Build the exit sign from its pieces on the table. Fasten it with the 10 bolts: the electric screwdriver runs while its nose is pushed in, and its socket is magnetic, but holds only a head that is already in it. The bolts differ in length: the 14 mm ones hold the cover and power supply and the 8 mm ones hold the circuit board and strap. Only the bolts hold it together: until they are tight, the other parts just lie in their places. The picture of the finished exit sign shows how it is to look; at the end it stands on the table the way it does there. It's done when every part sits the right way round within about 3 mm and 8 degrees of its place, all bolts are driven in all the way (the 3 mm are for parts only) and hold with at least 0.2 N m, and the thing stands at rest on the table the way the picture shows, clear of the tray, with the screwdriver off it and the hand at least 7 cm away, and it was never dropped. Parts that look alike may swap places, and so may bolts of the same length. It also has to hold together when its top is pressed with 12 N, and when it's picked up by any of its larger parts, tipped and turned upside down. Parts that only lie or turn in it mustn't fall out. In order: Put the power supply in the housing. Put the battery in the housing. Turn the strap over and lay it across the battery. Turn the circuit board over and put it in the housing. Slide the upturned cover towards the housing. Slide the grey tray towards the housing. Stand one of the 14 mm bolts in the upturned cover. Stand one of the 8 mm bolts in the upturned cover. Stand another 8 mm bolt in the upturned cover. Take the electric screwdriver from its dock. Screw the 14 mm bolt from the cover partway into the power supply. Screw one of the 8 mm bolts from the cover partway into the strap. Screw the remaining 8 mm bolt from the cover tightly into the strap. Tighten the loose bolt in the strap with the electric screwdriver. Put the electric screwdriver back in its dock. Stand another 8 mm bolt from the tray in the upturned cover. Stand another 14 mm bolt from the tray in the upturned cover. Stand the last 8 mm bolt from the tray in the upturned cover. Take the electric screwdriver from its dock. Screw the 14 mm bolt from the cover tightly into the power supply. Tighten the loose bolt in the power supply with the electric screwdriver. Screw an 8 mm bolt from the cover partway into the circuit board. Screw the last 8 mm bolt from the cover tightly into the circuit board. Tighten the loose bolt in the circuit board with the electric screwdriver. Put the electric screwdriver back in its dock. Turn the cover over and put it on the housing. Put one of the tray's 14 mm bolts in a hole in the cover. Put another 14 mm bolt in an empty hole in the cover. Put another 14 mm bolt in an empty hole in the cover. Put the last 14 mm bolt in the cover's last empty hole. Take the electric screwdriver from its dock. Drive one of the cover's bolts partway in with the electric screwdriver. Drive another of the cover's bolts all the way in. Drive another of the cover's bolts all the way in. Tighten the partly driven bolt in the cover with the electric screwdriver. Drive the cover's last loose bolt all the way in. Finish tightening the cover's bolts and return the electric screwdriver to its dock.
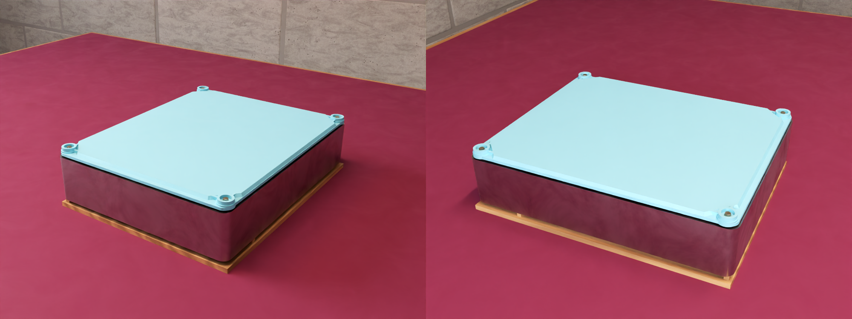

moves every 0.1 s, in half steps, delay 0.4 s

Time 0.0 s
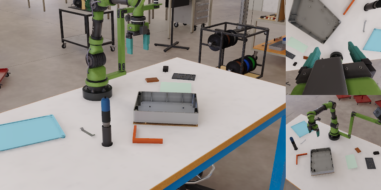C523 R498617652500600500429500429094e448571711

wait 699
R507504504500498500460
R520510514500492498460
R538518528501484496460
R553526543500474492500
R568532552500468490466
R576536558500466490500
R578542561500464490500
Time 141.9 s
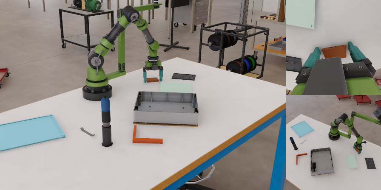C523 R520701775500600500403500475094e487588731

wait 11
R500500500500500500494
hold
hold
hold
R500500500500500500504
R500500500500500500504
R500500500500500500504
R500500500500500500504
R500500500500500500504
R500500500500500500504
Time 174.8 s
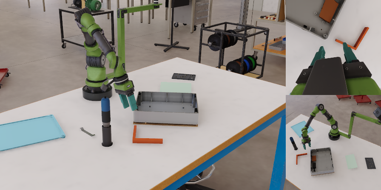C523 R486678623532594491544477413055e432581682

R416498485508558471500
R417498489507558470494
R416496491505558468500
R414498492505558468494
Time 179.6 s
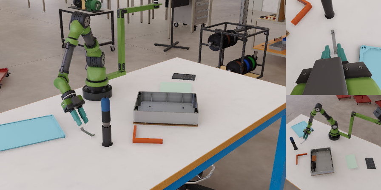C523 R435695615549571450428500430025e430586675

hold
hold
hold
hold
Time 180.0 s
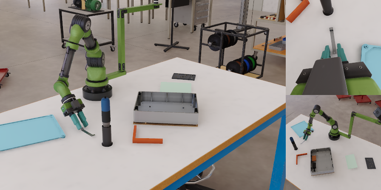C523 R435698615549571450429500430025e431589671

hold
R498504500
R498508500
R498508500
R498506500
R500506500
R500508500
R500500500
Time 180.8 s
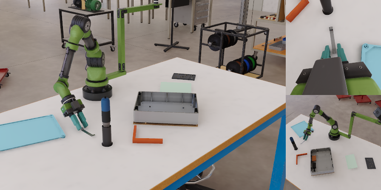C523 R435699615549571450429500430025e430589670

hold
hold
hold
hold
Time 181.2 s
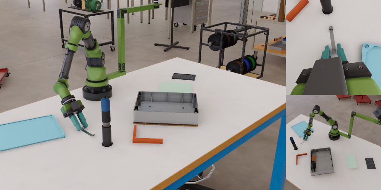C523 R435700615549571450429500430025e430590670

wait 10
R500498502
hold
R502498500
hold
hold
R500500500
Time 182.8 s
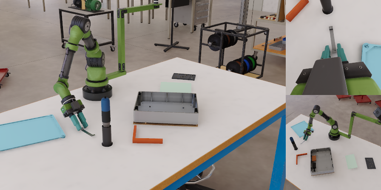C523 R435699615549571450429500430025e430589670

hold
hold
hold
hold
R498502500
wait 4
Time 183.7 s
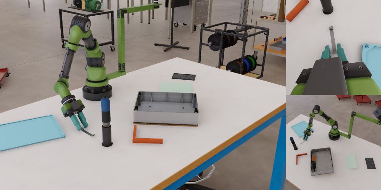C523 R435699615549571450429500430025e430589670

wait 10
R500500500500500500497
R500500500500500500509
hold
hold
R500500500500500500497
hold
hold
hold
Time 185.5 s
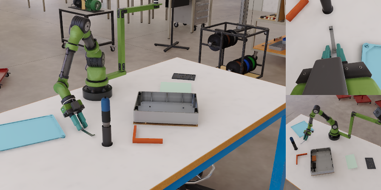C523 R435700615549571450429500430022e430589670

R500500500500500500497
hold
R500500500500500500497
hold
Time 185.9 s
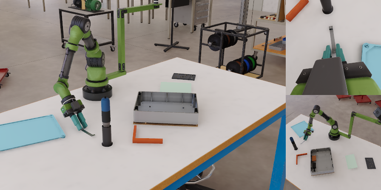C523 R435699615549571450429500430019e430589670

R500500500500500500497
hold
hold
R500500500500500500496
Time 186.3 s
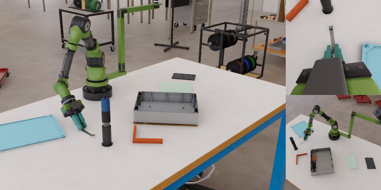C523 R435699615549571450429500430013e430589670

R500500500500500500509
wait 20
R500488500
R502474500
R502450500
R502430500502502500500
R508438500516508488500
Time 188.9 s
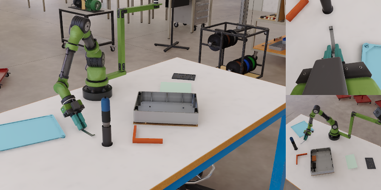C523 R435699615549571450429500430013e430589671

R519462502535518475500
R527484502548524468500
R530496503551526465500
R532500503553526463500
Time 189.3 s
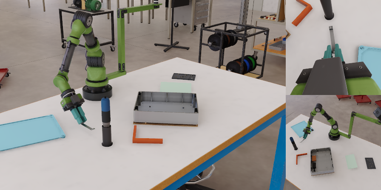C523 R435687615549572450427502431013e433582680

R532500503553526463500
R532498503551526465500
R532496503552528467500
R531494501554526469500
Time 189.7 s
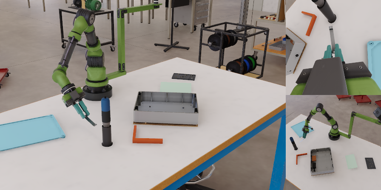C523 R441684616559573466422541452013e435584677

R529494501557526470500
R530496503558524474500
R532498505558522476500
R532498505561520479500
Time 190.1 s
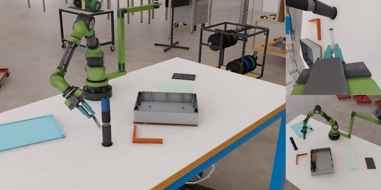C523 R448684616572567481431572490013e436589670

R528498506564518485500
R529498508565514489500e516530473
R529496508565514489500
R530494507565512489500
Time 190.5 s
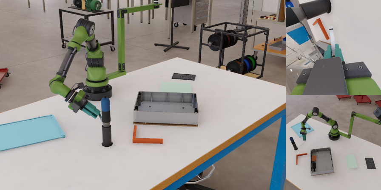C523 R454683617582557495448578535013e437594664

R528494506565512489500
R528494506566512490500
R528492506564512491500
R526494504555512491500
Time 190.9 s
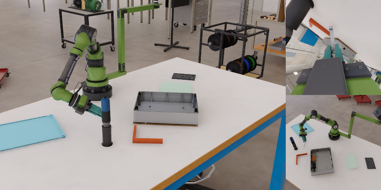C523 R461682618587548512460554574013e439601659

R519500504545510491500
R509510502528506495500
R496520499
R485526495501500504500
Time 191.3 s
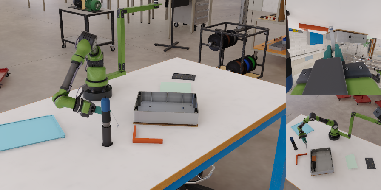C523 R467681620591533524470516594013e440607654

R478526495496500511500
R476522493493500524500
R476522493490500535500e542484511
R476522495489500540500
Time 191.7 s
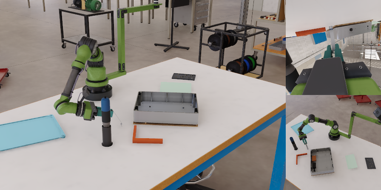C523 R468683620593526525474500597013e439612652

R478522495489500540500
R480522494489500540500
R483522496489500540500
R485520497489500540500
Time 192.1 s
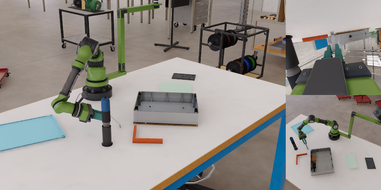C523 R462688618586545523474500597013e446609653

R486518495489500540500
R487518497489500540500
R489516496489500540500
R491516498491500539500e567502531
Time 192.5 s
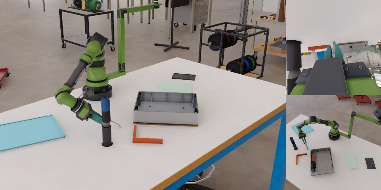C523 R458693617569570519474500597013e456606658

R491516498491500541500
R491518498489500540500
R493518498489500540500
R495516497492500535500
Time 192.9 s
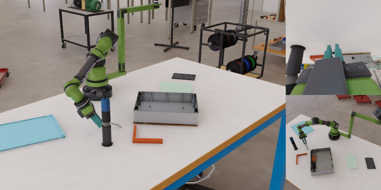C523 R455696617546588512474500597013e469604664

R495512497494500526500
R496508499495500515500
hold
hold
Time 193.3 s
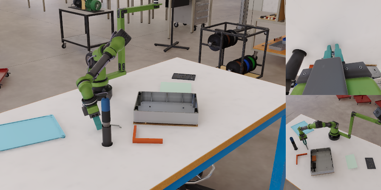C523 R454700616518598505474500597013e483607671

hold
hold
hold
R502500500500500500514
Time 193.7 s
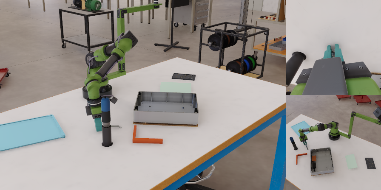C523 R453701616508600502474500597013e486609673

R502500500500500500509
R500500500
hold
hold
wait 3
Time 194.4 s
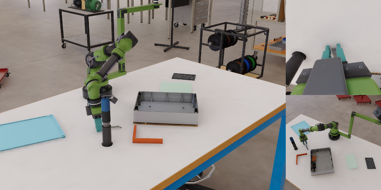C523 R453701616508600502474500597022e486609673

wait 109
R500492500
R500482500500500500504
R509474502500500502500
R522470505499500504500
R537472510498500507500
R551480515498500509500
R548490513498500511500e539508542
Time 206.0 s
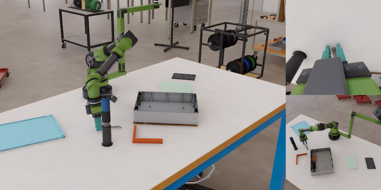C523 R453699616508600502474500597022e486607674

R537494510498500509500
R522496505
R509498502
hold
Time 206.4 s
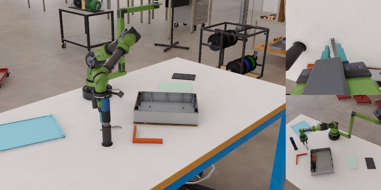C523 R462694618503600501474500597026e493606683

hold
hold
hold
hold
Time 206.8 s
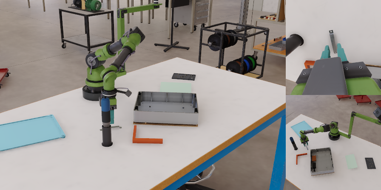C523 R466693619500600500474500597026e495607685

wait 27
R500508502
R500518502
R500526500
R500528500
R500524500
R500520500
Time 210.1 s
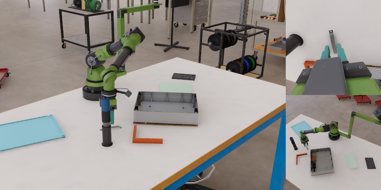C523 R466695619500600500474500597026e495607685

R500512500
R500504500
hold
hold
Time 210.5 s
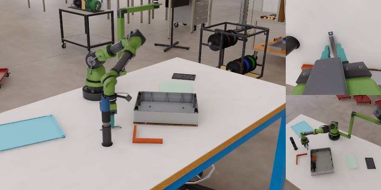C523 R466700619500600500474500597026e496610683

hold
R500500500
R500502500
R500506500
R500508500
R500506500
R500506500
R502506500
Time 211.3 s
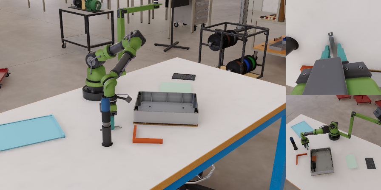C523 R466701619500600500474500597026e496610683

R500500500
hold
hold
hold
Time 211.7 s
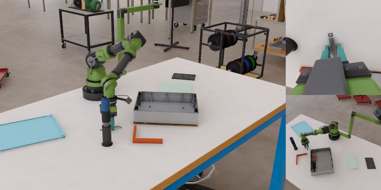C523 R466702619500600500474500597026e496611683

hold
hold
hold
hold
R502496501
R502490501
R500490500
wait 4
